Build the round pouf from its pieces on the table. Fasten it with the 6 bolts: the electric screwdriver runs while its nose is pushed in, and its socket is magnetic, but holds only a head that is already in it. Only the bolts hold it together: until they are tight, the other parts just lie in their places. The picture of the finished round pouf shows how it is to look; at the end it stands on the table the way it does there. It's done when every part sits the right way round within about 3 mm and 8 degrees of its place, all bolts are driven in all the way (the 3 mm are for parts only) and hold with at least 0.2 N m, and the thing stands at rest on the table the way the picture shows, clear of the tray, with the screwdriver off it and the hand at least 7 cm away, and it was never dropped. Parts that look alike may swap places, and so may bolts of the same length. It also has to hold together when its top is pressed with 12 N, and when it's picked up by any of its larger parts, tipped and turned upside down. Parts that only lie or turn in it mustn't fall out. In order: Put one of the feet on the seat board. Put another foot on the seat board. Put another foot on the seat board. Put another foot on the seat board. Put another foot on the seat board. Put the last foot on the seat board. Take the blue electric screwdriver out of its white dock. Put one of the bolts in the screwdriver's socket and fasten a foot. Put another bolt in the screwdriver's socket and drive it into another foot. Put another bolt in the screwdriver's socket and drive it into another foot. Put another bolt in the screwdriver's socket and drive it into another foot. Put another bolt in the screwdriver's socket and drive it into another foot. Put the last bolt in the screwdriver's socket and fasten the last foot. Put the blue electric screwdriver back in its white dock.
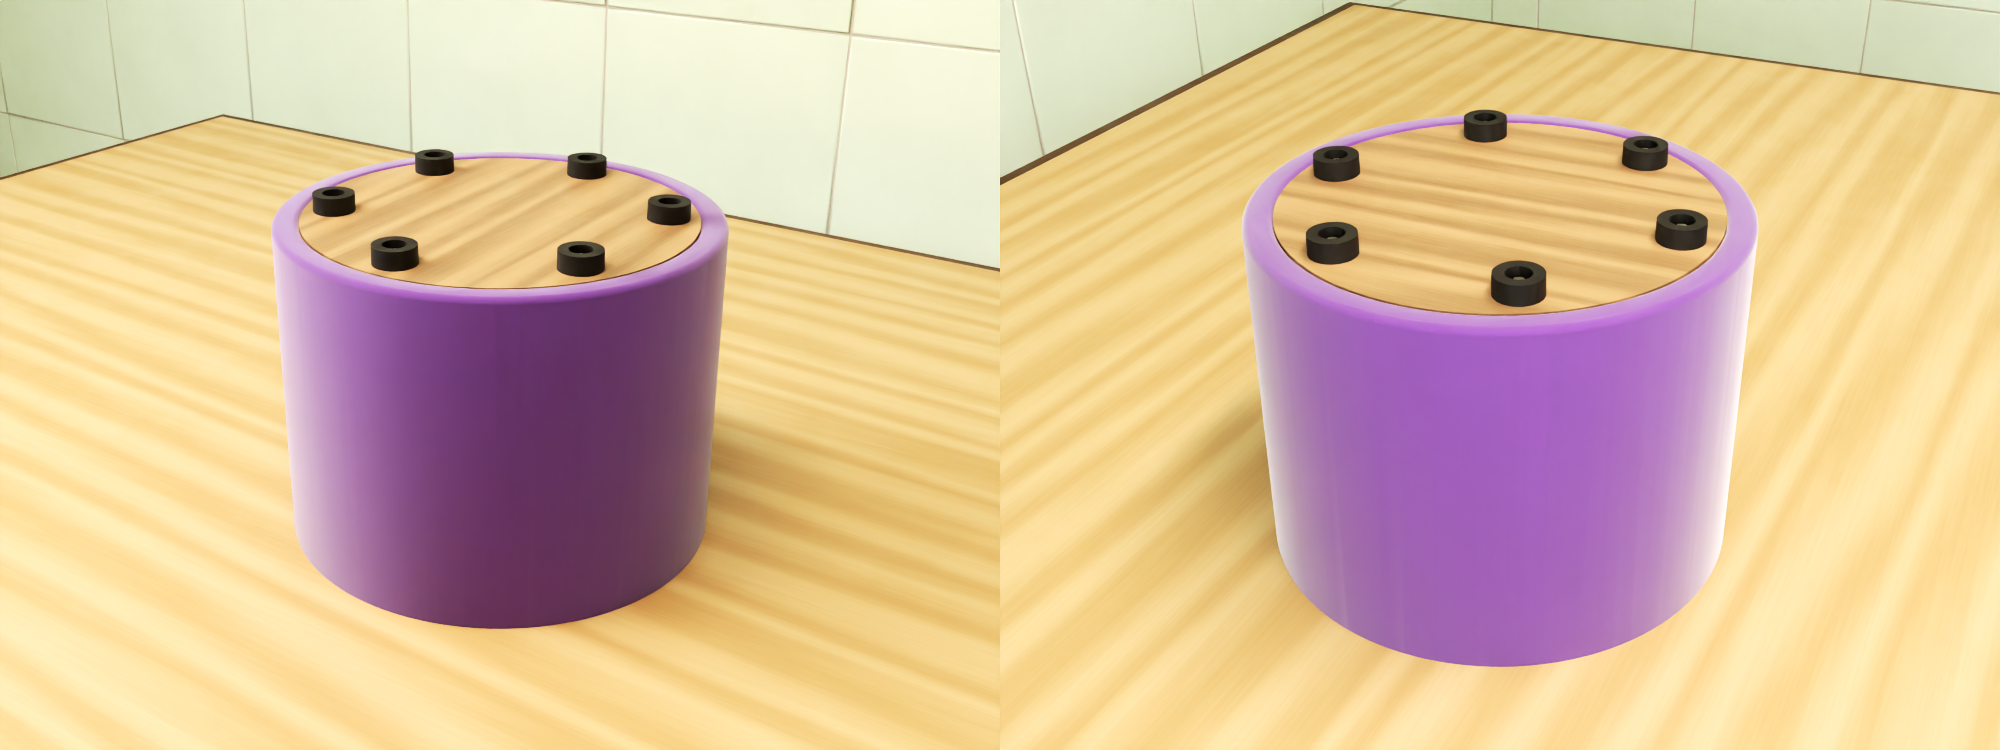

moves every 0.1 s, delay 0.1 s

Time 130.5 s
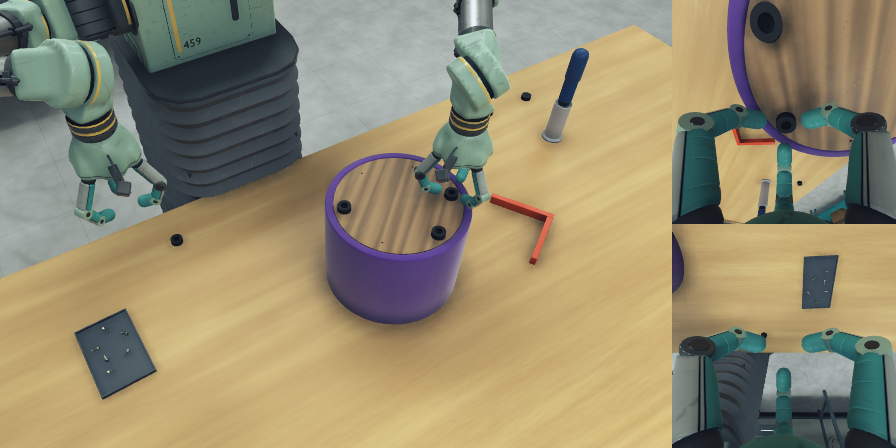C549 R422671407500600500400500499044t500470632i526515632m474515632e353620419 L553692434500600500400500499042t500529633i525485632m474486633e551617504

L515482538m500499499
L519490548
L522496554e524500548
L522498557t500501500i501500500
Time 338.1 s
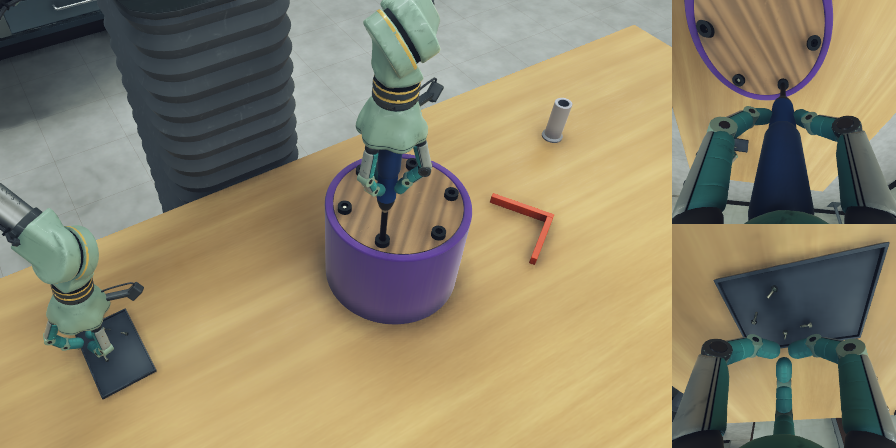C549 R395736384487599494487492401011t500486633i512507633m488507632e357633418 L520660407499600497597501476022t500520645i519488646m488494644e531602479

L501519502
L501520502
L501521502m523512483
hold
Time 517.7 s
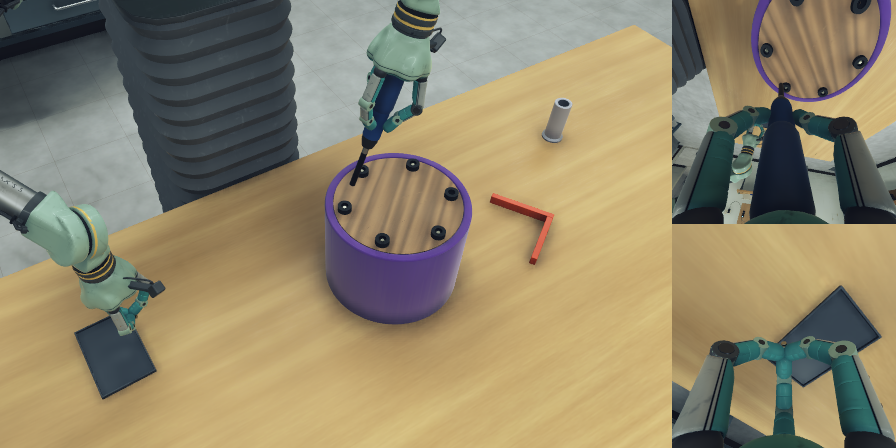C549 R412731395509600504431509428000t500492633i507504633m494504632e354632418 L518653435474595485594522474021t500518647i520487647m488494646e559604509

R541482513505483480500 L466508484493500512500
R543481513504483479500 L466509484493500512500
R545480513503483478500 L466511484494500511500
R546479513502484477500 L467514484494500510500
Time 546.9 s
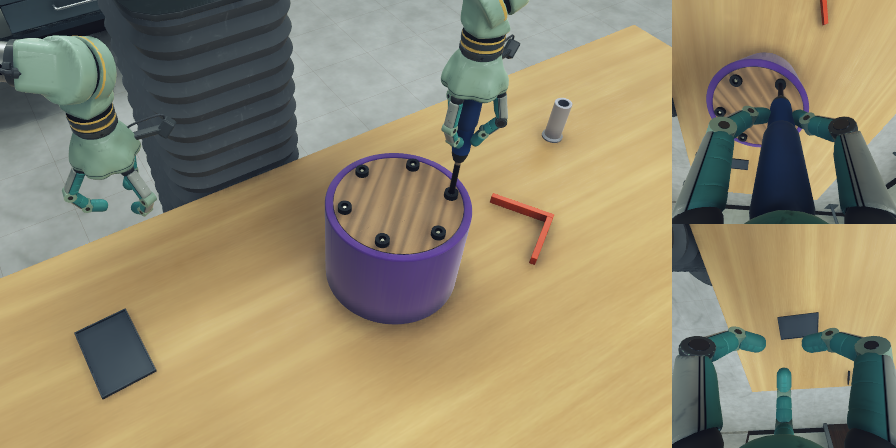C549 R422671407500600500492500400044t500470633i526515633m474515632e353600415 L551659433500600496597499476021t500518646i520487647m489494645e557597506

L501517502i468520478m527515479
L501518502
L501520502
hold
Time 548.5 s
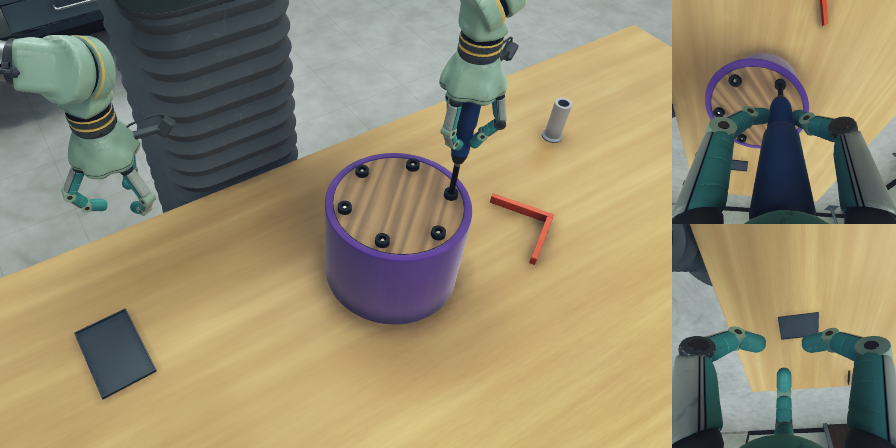C549 R422671408500600500492500400044t500470633i526515633m474515632e354600415 L551660432501600496597498476021t500518646i520486647m489494645e556598505

hold
L501521503
L502522503
hold
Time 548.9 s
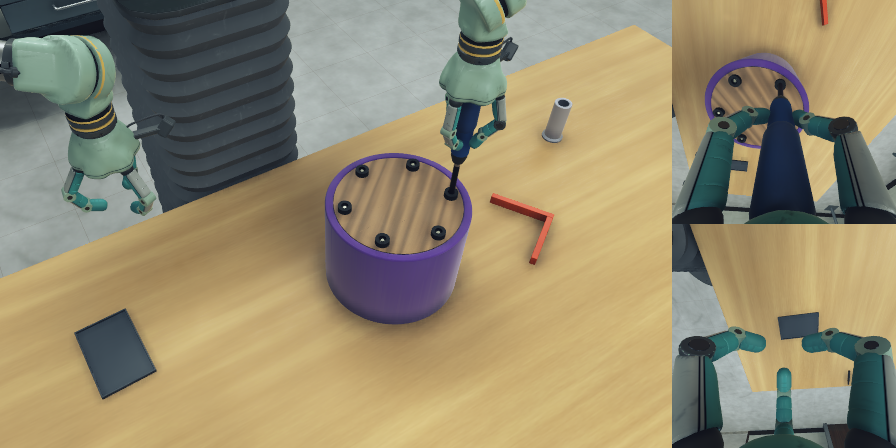C549 R422671408500600500492500400044t500470633i526515633m474515632e354600415 L551660432501600496597498476021t500518646i520486647m489494645e556598505

L502521503
hold
hold
L501521503
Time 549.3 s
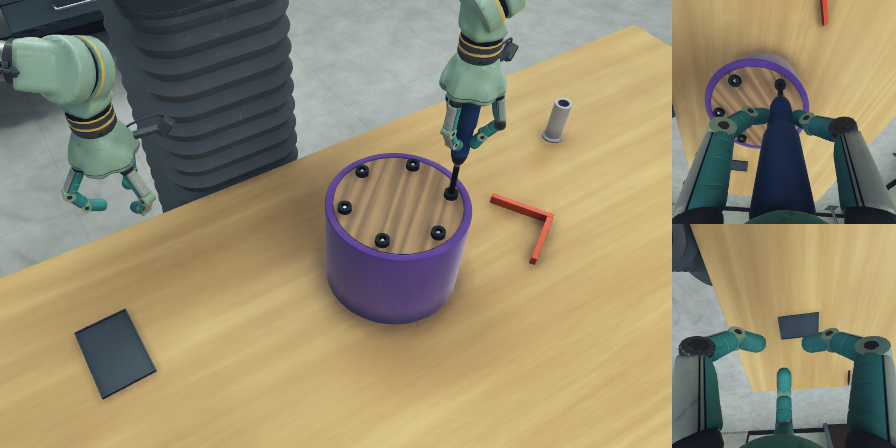C549 R422671408500600500492500400044t500470633i526515633m474515632e354600415 L551661432501600496597498476021t500518646i520486647m489494645e556598505

L501521503
hold
L502522503
hold
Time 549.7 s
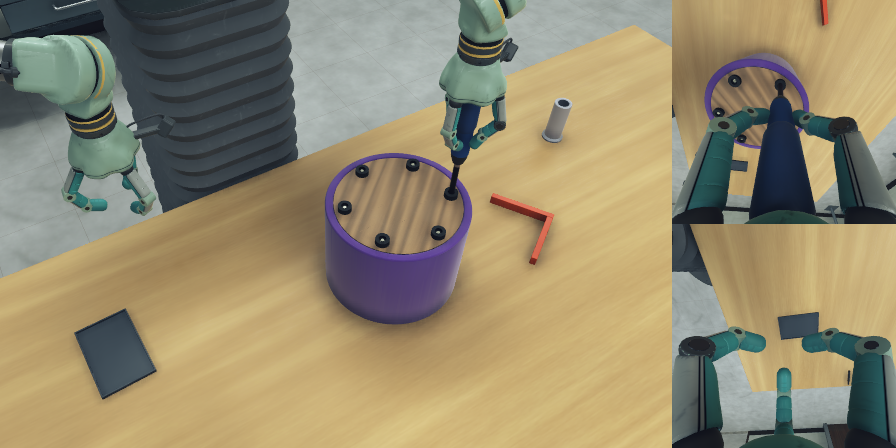C549 R422671408500600500492500400044t500470633i526515633m474515632e354600415 L551661432501600496597498476021t500518646i519485647m488495645e556598505

L501521502m527514479
hold
L501522503
hold
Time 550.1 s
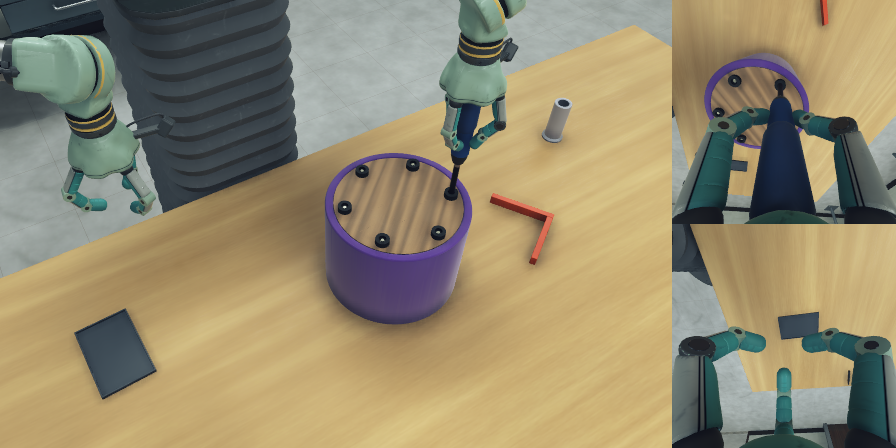C549 R422671408500600500492500400044t500470633i526515633m474515632e354600415 L551661432501600496597498476021t500518646i520486647m489495645e556598504

hold
hold
hold
hold
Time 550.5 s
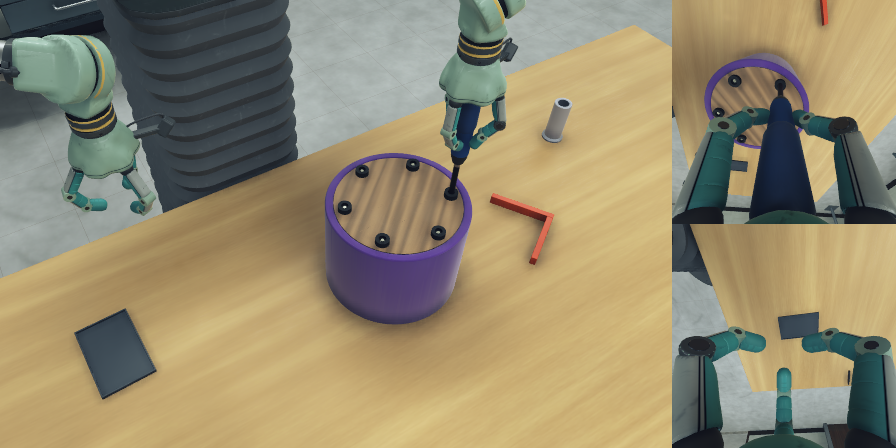C549 R422671408500600500492500400044t500470633i526515633m474515632e354600415 L551661432501600496597498476021t500518646i520486647m489495645e556598504

hold
hold
hold
Lt500478488i471519481m524513482
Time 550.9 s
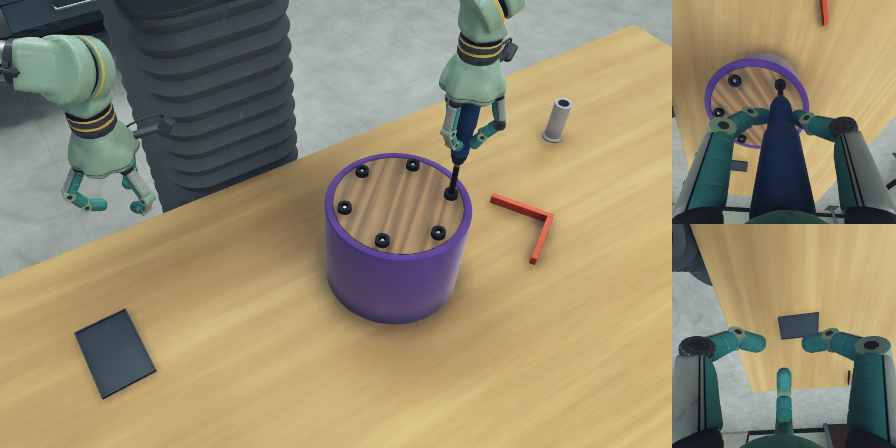C549 R422671408500600500492500400044t500470633i526515633m474515632e354600415 L551661432501600496597498476021t500518646i520486647m489495645e556598505

Lt500489495i486509493m512506493
L502521503t500501500i500500501m500500501
L502520503t500502500i501499500m499499500
L502519504501500502500t500503500i502499500m498499500
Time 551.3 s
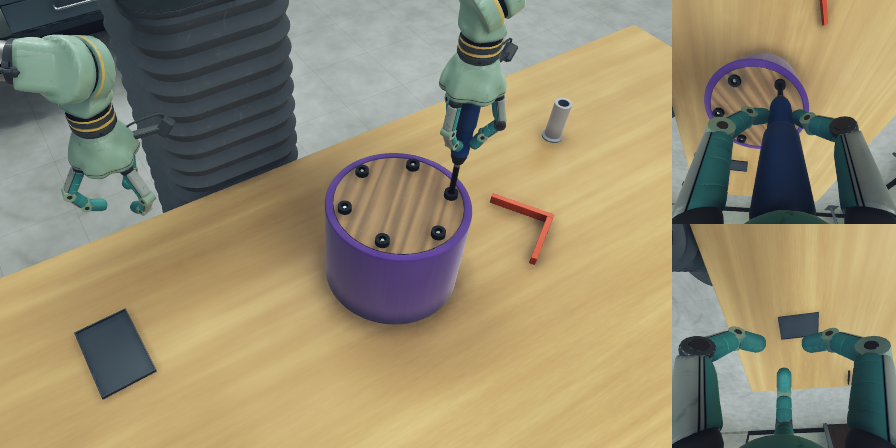C549 R422671408500600500492500400044t500470633i526515633m474515632e354600415 L551661432501600496597498476023t500519646i521485647m488494645e556598505

L502517504502500501500t500503500i502499500m497498500
L502516505503500501500t500508500i506498499m488493500
L502515505i505499499m489493501
L502514505502500501500t500499500i498504499m497497501
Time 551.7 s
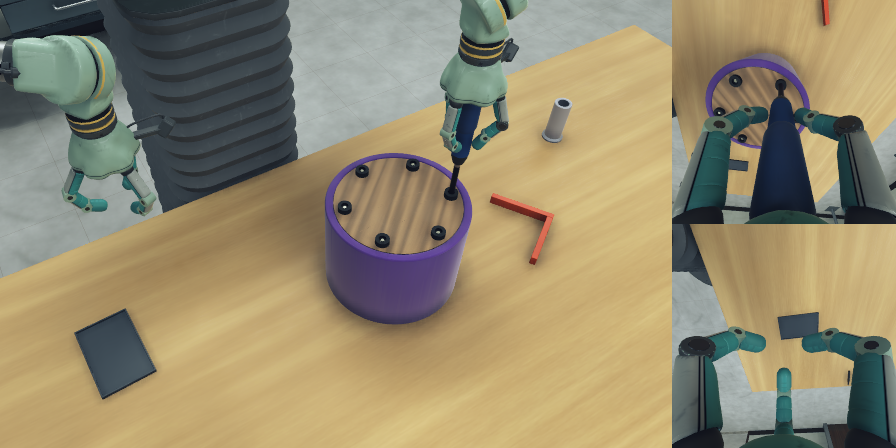C549 R422671407500600500492500400044t500470633i526515633m474515632e354600415 L551661432500600497597499476032t500524646i524484647m484492646e556598504

L502513505502500501500t500488500i490507500m509504501
hold
Li490506500m505503500
Lt500497499i497502499m502501499
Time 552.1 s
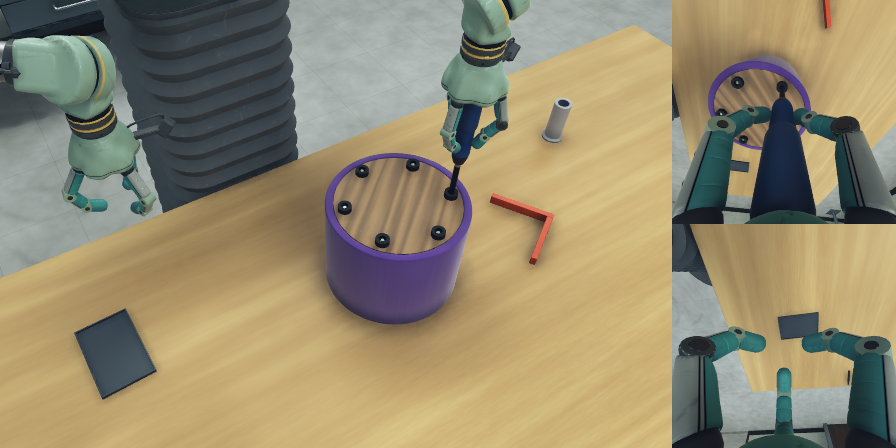C549 R422671407500600500492500400044t500470633i526515633m474515632e354600415 L552661433500600499597500476028t500521647i522487647m483490647e556597504

L500511504t500487494i485510492m514508492
L500509504t500478488i474516483m525514483
L500506504t500473484i468519477m530517477
L500503503
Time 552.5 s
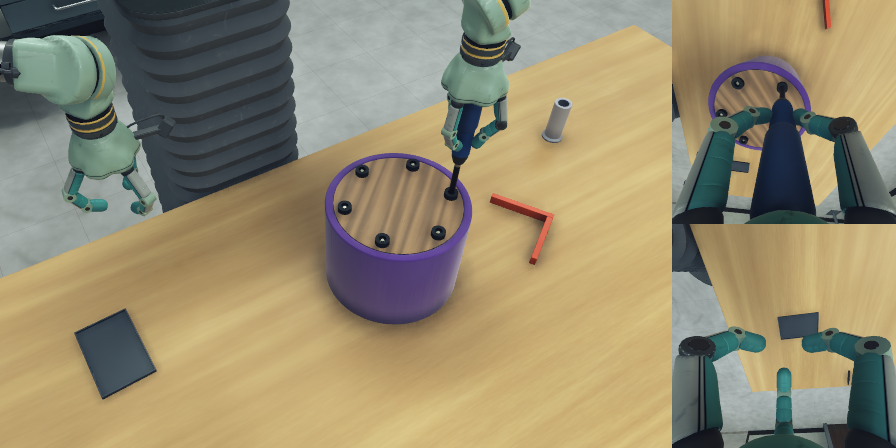C549 R422671407500600500492500400044t500470633i526515633m474515632e354600415 L552661433500600499597500476023t500520647i519488647m486492646e556597504

L500500503
L500498503
L500497503i469520478
L499495503
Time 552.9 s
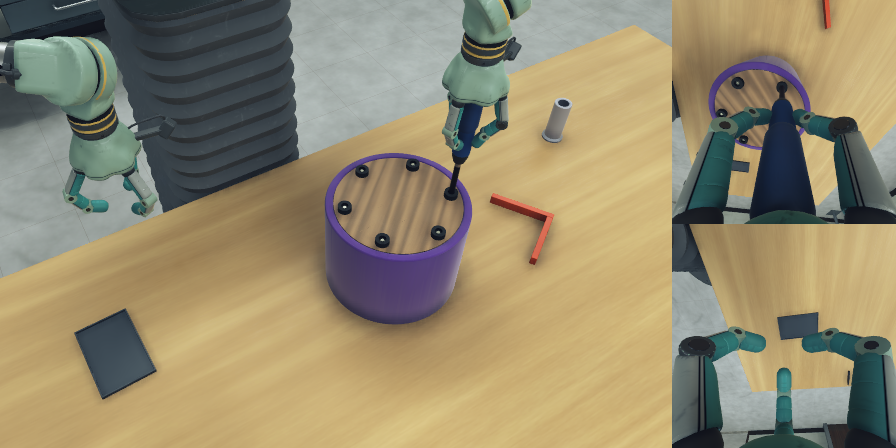C549 R422671407500600500492500400044t500470633i526515633m474515632e353600415 L552660433500600499597500476022t500519647i519487647m487493646e556597504

L498491504
L496486505
L493480508i470520478
L490477511
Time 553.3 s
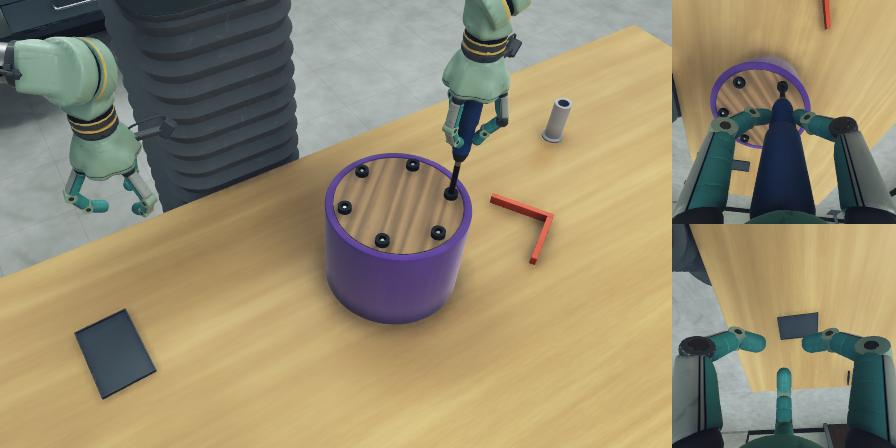C549 R422671407500600500492500400044t500470633i526515633m474515632e353600415 L552659433500600499597500476022t500519647i519487647m486493646e557595505

L490479512
L491482511
L494488508
L497493505
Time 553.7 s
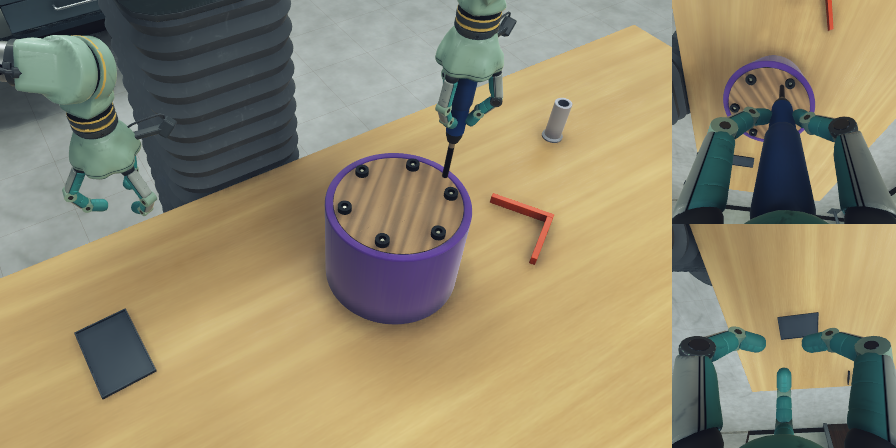C549 R422671407500600500492500400044t500470633i526515633m474515632e353600415 L548652437499600499597501476022t500519647i519487647m487493646e558591508

hold
R500499501
hold
hold
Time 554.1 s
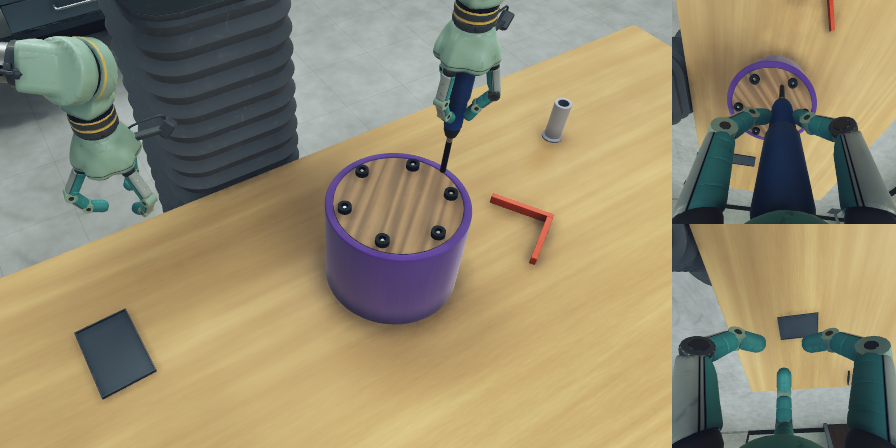C549 R422671407500600500492500400044t500470633i526515633m474515632e353600415 L548650438499600500597501476022t500519647i519487647m487493646e558590509

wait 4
Li470521478
hold
Lm529515477
hold
hold
hold
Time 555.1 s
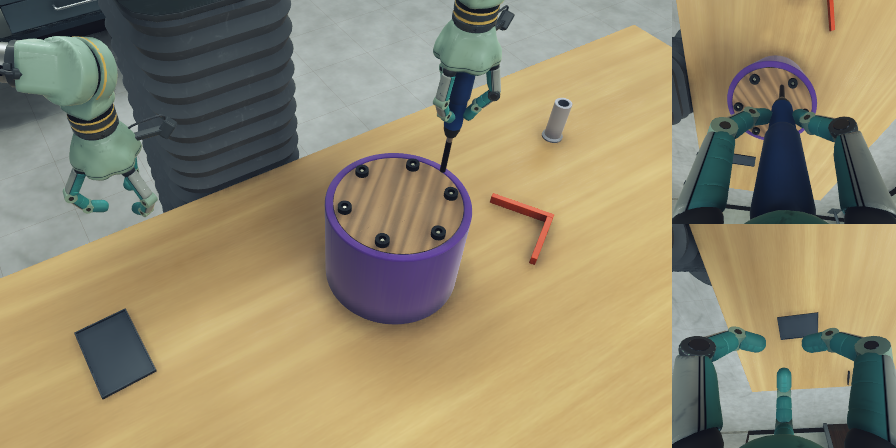C549 R422671407500600500492500400044t500470633i526515633m474515632e353600415 L548650438499600500597501476022t500519647i519487647m487493646e558590509

hold
hold
hold
hold
hold
hold
hold
hold
hold
hold
hold
hold
hold
hold
hold
hold
hold
hold
hold
hold
hold
hold
hold
hold
hold
hold
Lt500474485
hold
hold
Li470522477
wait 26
Li470521477
hold
hold
hold
hold
hold
hold
hold
hold
hold
hold
hold
hold
hold
hold
hold
hold
hold
hold
hold
Lm529516477
hold
hold
hold
hold
hold
hold
hold
hold
hold
hold
hold
hold
hold
hold
hold
hold
hold
L501498503
L504498506i470522477
L510499513
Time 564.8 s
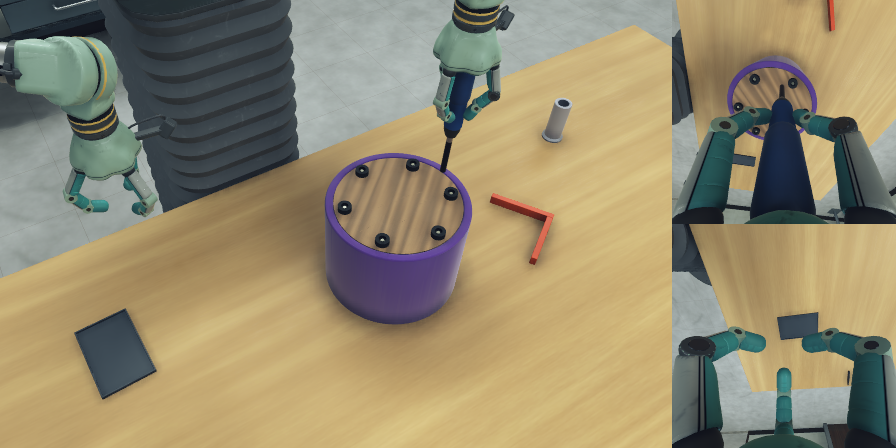C549 R422671407500600500492500400044t500470633i526515633m474515632e353600415 L548650438499600500597501476022t500519647i519488647m487493646e558590509

L518500523
L527502532
L533503539
L537504542
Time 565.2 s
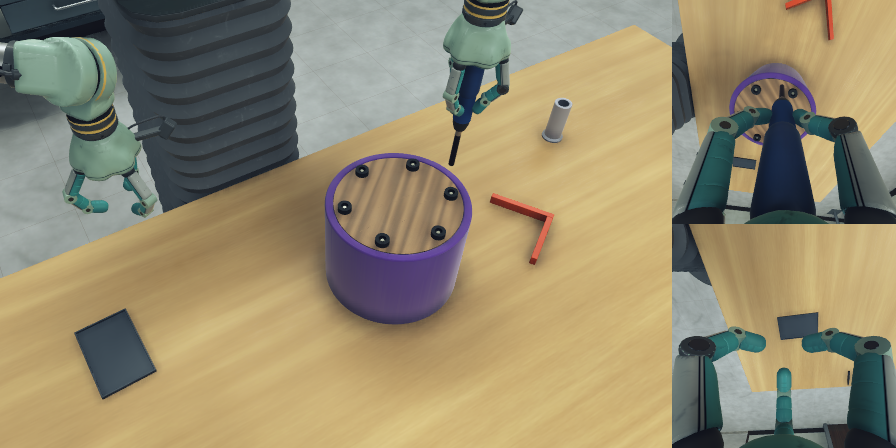C549 R422671407500600500492500400044t500470633i526515633m474515632e353600415 L553651444499600500597501476022t500519647i519488647m487493646e562591515

L538506542500500499500
L538507542
L537508543
L537507544
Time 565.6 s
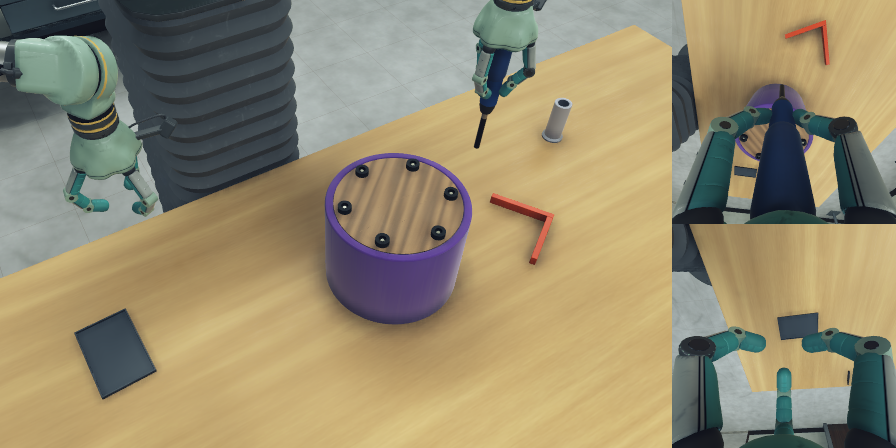C549 R422671407500600500492500400044t500470633i526515633m474515632e353600415 L567654458500600499597500476022t500519647i519488647m487493646e567593530

L537507544
L538507542
L537509541
L536510541500501499500
